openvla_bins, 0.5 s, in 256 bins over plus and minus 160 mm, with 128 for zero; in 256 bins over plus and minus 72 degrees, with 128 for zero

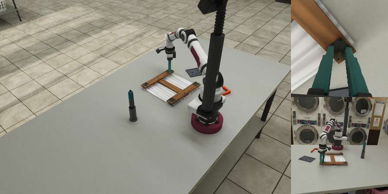R 172 -199 1729, 5 78 62, 5 -63 78, 20. Camera 975, -5 -78 -62

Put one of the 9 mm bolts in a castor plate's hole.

136 115 120 129 131 129 63
